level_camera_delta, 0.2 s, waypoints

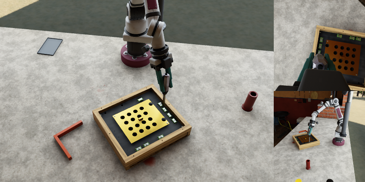R 118 779 746, 21 94 -27, -81 2 -59, 29. Camera 966, 0 73 68, 100 0 0

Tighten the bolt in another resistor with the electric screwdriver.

R492505520500500502471
